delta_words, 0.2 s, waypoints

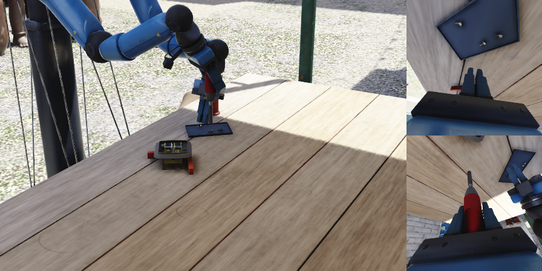R 26 502 1554, 43 88 22, -44 -1 90, 38. L -15 674 1711, -22 93 -29, 89 7 -46, 8. Base. Camera 740, -1 39 92, 100 2 0

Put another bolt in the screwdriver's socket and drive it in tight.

R up 1 tipaway 0 close 10 L right 7 down 8 away 15 tipaway 1 cw 14 tipright 4 open 1 B500500500
